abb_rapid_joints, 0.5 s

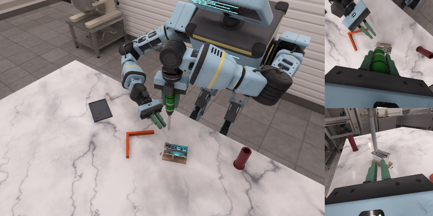R joints 75 52 -69 109 128 -17 103, 509 -79 94, 33 92 -21, 94 -31 12, 12. L joints 130 4 -80 74 -82 102 -90, 518 -33 265, -1 -1 -100, -31 95 -1, 35. Torso joints 366. Base. Camera 989 261 798, -58 -40 -71, -58 81 1
T_ROB_R: MoveAbsJ [75.0,52.4,-68.7,109.5,127.9,-17.4,102.5], vmax, fine, tool0;
T_ROB_R: g_MoveTo 12.4;
T_ROB_L: MoveAbsJ [130.5,3.8,-80.5,74.1,-82.1,102.4,-89.8], vmax, fine, tool0;
T_ROB_L: g_MoveTo 35.1;
Set_torso [366.3];
Set_base [0.0,0.0,0.0];

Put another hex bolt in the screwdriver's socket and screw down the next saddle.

T_ROB_R: MoveAbsJ [78.0,57.1,-66.0,108.5,114.9,-27.9,81.8], vmax, fine, tool0;
T_ROB_L: MoveAbsJ [128.3,10.7,-81.3,76.6,-83.8,101.8,-94.8], vmax, fine, tool0;
T_ROB_L: g_MoveTo 0.1;
